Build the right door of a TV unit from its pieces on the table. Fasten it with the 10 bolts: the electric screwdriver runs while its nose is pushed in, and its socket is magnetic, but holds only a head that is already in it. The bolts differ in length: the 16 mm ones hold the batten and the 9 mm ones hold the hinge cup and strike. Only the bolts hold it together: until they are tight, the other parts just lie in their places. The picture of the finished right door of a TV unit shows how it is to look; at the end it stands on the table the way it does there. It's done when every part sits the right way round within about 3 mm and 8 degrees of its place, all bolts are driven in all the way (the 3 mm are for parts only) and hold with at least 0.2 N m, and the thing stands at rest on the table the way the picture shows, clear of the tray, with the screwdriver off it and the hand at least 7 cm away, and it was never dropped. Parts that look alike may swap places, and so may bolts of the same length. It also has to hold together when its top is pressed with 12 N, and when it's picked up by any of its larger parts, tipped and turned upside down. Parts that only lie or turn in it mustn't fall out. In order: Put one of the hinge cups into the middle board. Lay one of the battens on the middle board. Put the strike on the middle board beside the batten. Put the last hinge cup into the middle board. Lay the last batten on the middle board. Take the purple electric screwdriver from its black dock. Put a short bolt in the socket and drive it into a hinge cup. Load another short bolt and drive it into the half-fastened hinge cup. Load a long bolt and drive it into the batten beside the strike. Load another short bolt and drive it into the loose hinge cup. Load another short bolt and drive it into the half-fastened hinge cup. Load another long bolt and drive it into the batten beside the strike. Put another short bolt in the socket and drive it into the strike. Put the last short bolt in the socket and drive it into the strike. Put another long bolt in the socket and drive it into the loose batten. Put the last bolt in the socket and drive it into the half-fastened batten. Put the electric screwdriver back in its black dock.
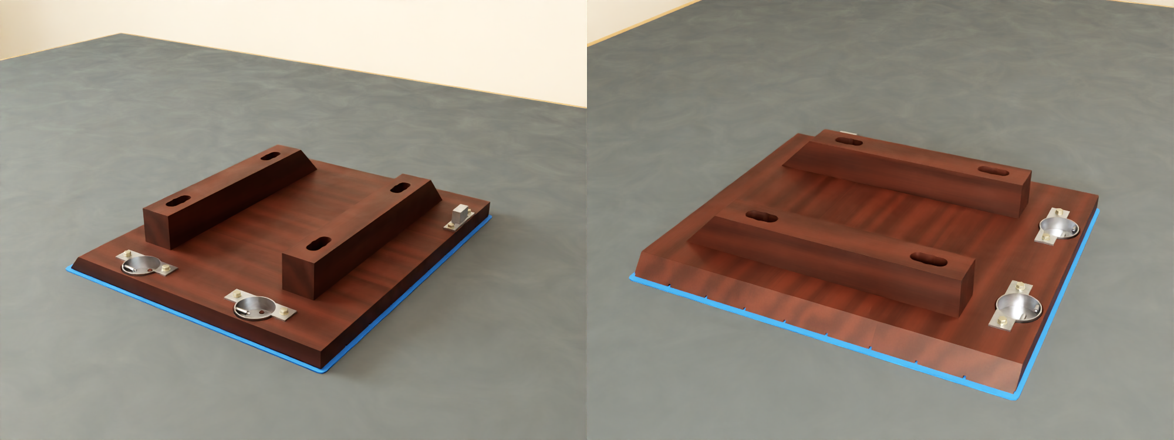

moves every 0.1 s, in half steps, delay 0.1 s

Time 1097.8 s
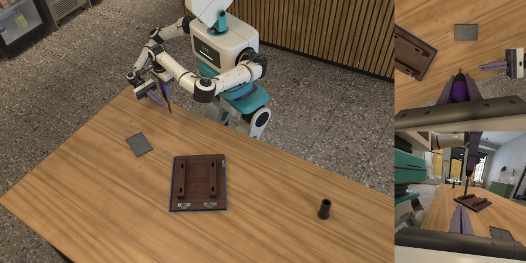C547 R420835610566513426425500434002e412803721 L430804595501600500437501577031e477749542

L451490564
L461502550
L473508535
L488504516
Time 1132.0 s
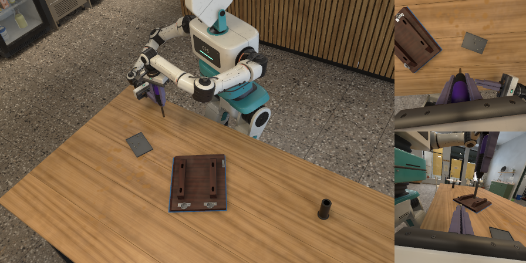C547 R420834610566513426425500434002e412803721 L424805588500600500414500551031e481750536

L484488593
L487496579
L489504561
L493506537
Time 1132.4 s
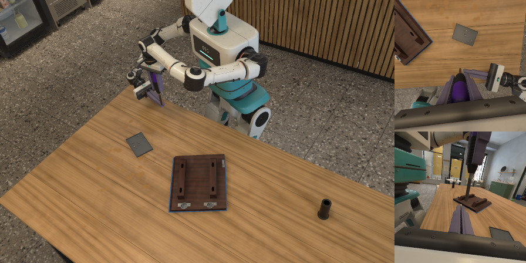C547 R420834610566513426425500434002e412803721 L420803606500600500414500551031e472747551

hold
hold
hold
L500498500
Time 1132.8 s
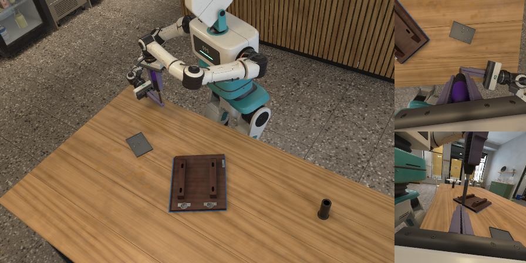C547 R420834610565513426425500434002e412803721 L420804609500600500414500551031e470748554

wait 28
L503498503
L507498504
L507500504
L503502503
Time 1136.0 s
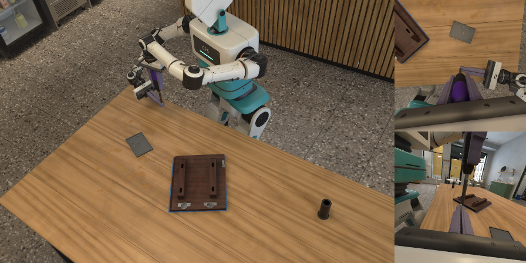C547 R420834610565513426425500434002e412803721 L420804610500600500414500551031e470748554

L501506502
L502506500
L502506500
L502508500
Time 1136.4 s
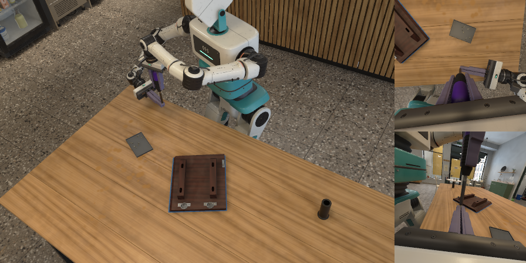C547 R420834610566514426425500434002e412803721 L421805610500600500414500551031e470748554

L502510500500500498500
L502510500
L502508500
hold
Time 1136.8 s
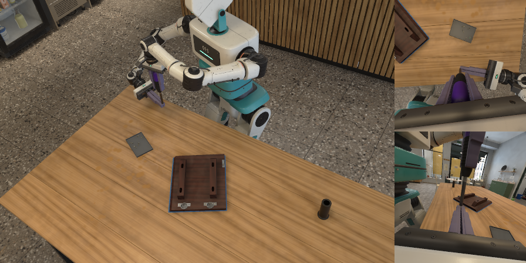C547 R420835610565515426425500434002e412803721 L421806610500600500414500551031e470749553

hold
hold
hold
hold
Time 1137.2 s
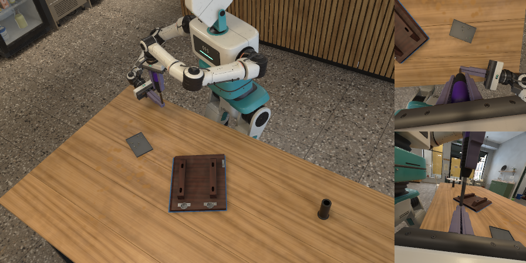C547 R420835610565515426425500434002e412803721 L421806610500600500414500551031e470749553

L501502502
L501496502
L501496502
hold
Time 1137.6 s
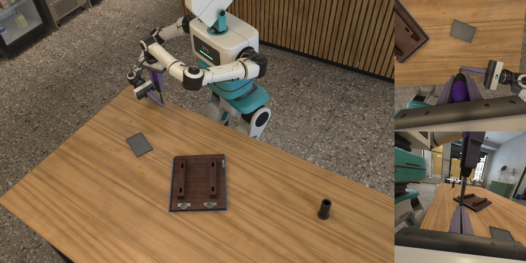C547 R420835610565514426425500434002e412803721 L421806610500600500414500551031e470748554

hold
hold
hold
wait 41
R500498500499500498515
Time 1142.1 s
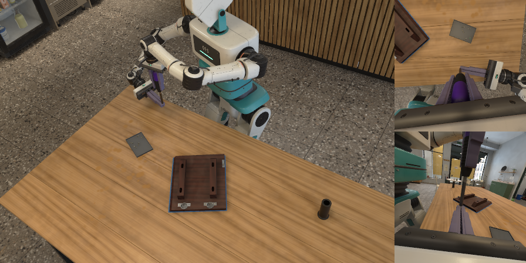C547 R420835610566514426425500434002e412803721 L421806610500600500414500551031e470748554

hold
R498498500500500500500
hold
hold
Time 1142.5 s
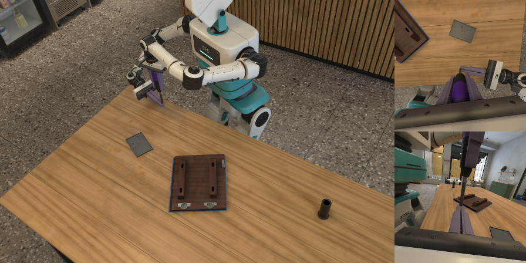C547 R420834610566514426425500434002e412803721 L421806610499600500414500551031e470748554

hold
hold
hold
L499500498
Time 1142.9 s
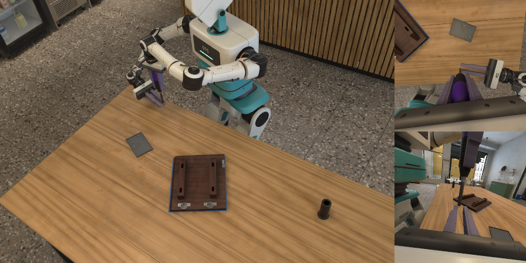C547 R420834610566514426425500434017e412803721 L421806611501600501414500552031e470749554

R493498511 L499486498
R479496528 L497464497
R459504523508500510500 L503464478
R440516500518498527500 L512484441
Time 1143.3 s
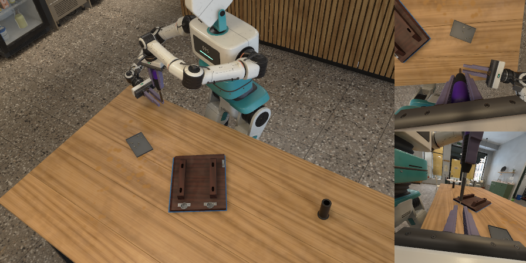C547 R415834614565517426425499434017e411801722 L421801609500600500414500551031e471746553

R435528470527496540500 L519506412
R442536449532494547500 L520516402
R446538444535492550500 L522516402
R446536444535492550500 L523516405
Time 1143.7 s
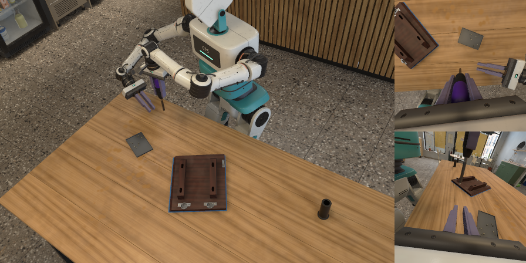C547 R404840605559548435429491430017e405798714 L425803591500600501414499551031e478748541

R442534443535492550500 L521516404
R439532444538490548495 L522516402
R437530446538488548500 L524518401
R435528445538486546500 L526518401
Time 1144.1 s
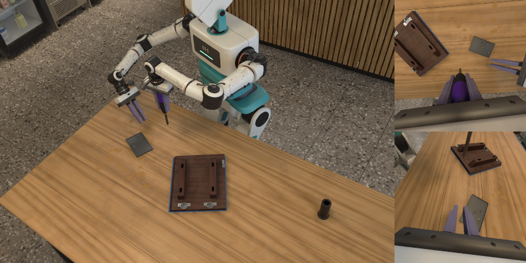C547 R389848591536585460441487420017e395792687 L431808567500600501414500551031e492753525

R437528448541486545505 L525518403
R439528448543484545500 L523518405
R445532456538486540500 L522516402
R457538465530490530500 L518514399e551504475
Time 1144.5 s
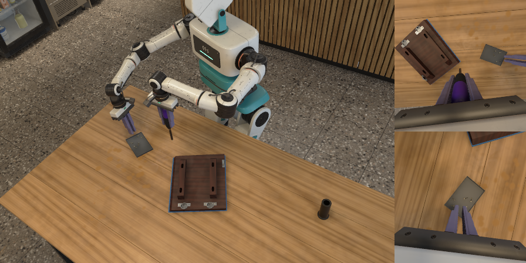C547 R378854580512599488453495412012e395785663 L436811548500600501414500552031e502756518

R474544481518494519500e532498426 L520514400
R491548494508496510500 L522514402
R498536501 L521516404
R502520500 L519520406
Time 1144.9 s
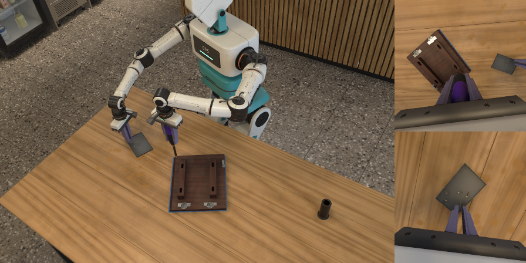C547 R373863577500600500457500410012e402784645 L441815526500600501414500552031e513757513

L517518403
L523520405
L525520403
L526516401
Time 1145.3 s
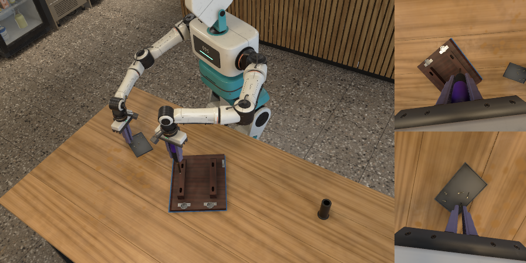C547 R373864577500600500457500410012e403785645 L446820504501600501414500552031e519760511

L523514398
L519516398
L517524414
L513536437
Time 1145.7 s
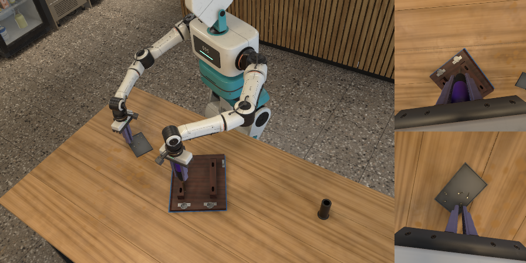C547 R373864577500600500457500410012e403785645 L451824482501600501414500551031e519762511

L508542465498500501500
L503542488
L500528498
L500510502
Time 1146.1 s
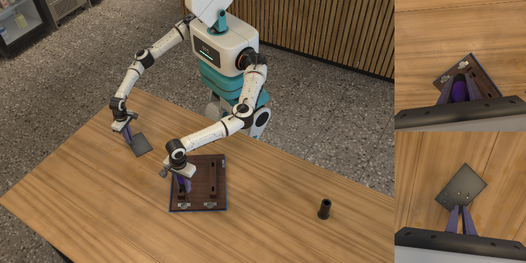C547 R373864577500600500457500410012e403785645 L453834475500600500414500551031e518766511

hold
hold
L500498500
hold
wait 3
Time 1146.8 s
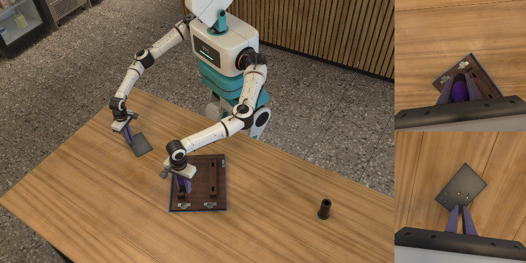C547 R373864577500600500457500410012e403785645 L453834475500600500414500551031e518766511

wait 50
R502500500
R514502495 L502500500
R520506493 L504502499
R521510491 L504504499
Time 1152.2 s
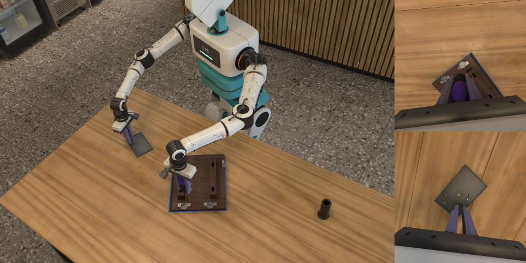C547 R375864576500600500457500410012e403785645 L453835475500600500414500551031e518766511

R514514493 L502502499
R509516496 L500500498
R504512499 L500502498
R500506500 L500504500
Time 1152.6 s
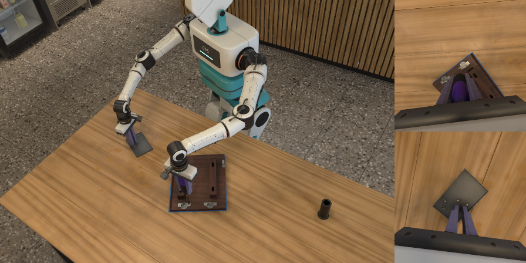C547 R378867575500600500457500410012e404787644 L454836475500600500414500551031e519767511

L500504500
hold
L498502500
L500504500
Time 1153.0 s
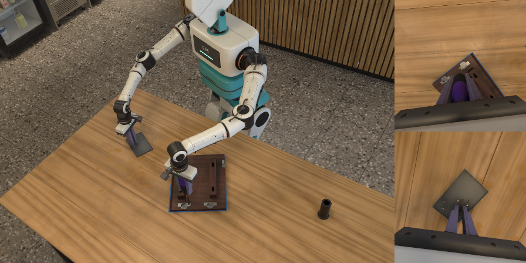C547 R378868575500600499457500410012e404787644 L454836475500600500414500551031e518767511

L500506500
R500502500500500500495
hold
hold
hold
